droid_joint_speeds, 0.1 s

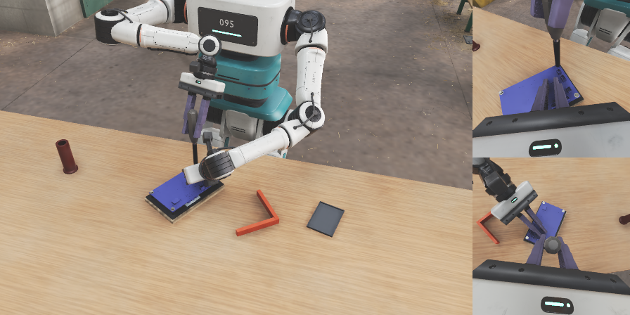R joints 96 10 -95 118 -113 95 -68, 406 3 177, 47 -4 -88, -8 -100 0, 30. L joints 57 18 -59 59 -81 94 84, 454 35 52, -45 -55 -70, -77 64 -1, 14. Torso joints 342. Base. Camera 1254 525 893, -71 -31 -64, -41 91 1

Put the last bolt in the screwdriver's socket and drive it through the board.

[-0.01, 0.00, -0.01, 0.00, -0.01, -0.01, 0.00, 1.00, 0.00, 0.00, 0.00, -0.01, 0.00, 0.00, 0.00, 0.89, 0.000, 0.000, 0.000, 0.00]
